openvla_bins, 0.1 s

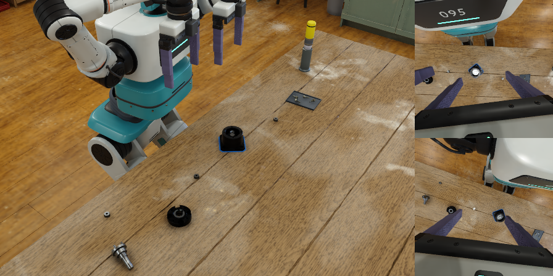R -70 -186 1243, 0 77 64, 47 -57 68, 128. L 65 -271 1373, 1 77 64, 47 -57 68, 128. Base. Camera 982, 0 -77 -64

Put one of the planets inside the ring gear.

126 128 128 128 129 128 255 128 129 127 128 128 128 255 128 128 128
